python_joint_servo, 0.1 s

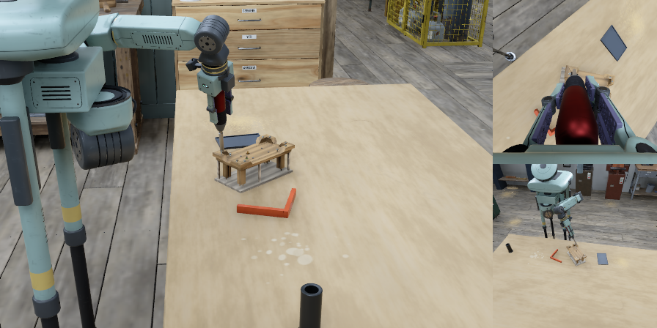R joints -116 111 67 132 83 97 -161, 470 315 223, 5 41 -91, 60 72 36, 35. Torso joints 617. Base. Camera 476 -1224 760, 4 91 -41, 100 -4 0
arm.servo_j([-2.024, 1.940, 1.171, 2.301, 1.453, 1.698, -2.817])
arm.gripper.move(0.035)
torso.move(0.617)
base.move(0.000, 0.000, 0.000)

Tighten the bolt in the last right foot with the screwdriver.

arm.servo_j([-2.015, 1.927, 1.170, 2.294, 1.445, 1.716, -2.816])
arm.gripper.move(0.000)
torso.move(0.620)
